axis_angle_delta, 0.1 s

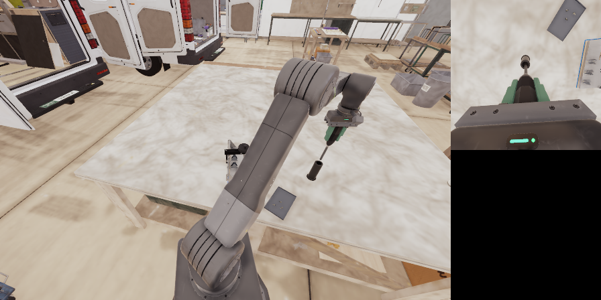R 423 -543 273, 0 0 -100, 18 98 0, 32. Base. Camera -86 -14 735, 73 -9 -68, -13 -99 0

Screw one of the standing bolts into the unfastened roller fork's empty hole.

position: 0.3 0.3 0.5; rotation: 0.06 0.05 1.00 1.0; gripper: 0.0
base: 0.0 0.0 0.0
